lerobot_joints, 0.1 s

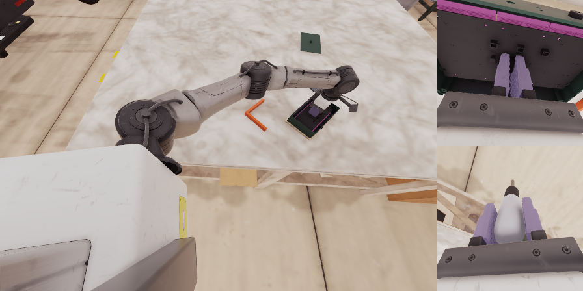R joints 120 51 -99 103 100 -105 -68, 503 -302 1105, 10 -19 -98, -88 -47 0, 34. L joints 72 40 -69 50 74 -88 133, 662 431 802, 0 -2 -100, -82 -57 1, 7. Torso joints 221. Base. Camera 168 61 1348, 5 42 -91, 99 -12 0
{"right_j1.pos": 119.9, "right_j2.pos": 50.9, "right_j3.pos": -98.5, "right_j4.pos": 103.3, "right_j5.pos": 99.7, "right_j6.pos": -105.0, "right_j7.pos": -67.7, "right_grip.pos": 37, "left_j1.pos": 71.7, "left_j2.pos": 39.6, "left_j3.pos": -68.6, "left_j4.pos": 50.4, "left_j5.pos": 73.6, "left_j6.pos": -87.9, "left_j7.pos": 133.3, "left_grip.pos": 7, "t1.pos": 221.0, "forward.pos": 0.0, "left.pos": 0.0, "turn_left.pos": 0.0}

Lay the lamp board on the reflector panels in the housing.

{"right_j1.pos": 120.0, "right_j2.pos": 50.8, "right_j3.pos": -98.5, "right_j4.pos": 103.2, "right_j5.pos": 99.7, "right_j6.pos": -105.1, "right_j7.pos": -67.8, "right_grip.pos": 14, "left_j1.pos": 71.9, "left_j2.pos": 39.2, "left_j3.pos": -68.6, "left_j4.pos": 49.5, "left_j5.pos": 73.6, "left_j6.pos": -88.0, "left_j7.pos": 132.9, "left_grip.pos": 5, "t1.pos": 221.0, "forward.pos": 0.0, "left.pos": 0.0, "turn_left.pos": 0.0}
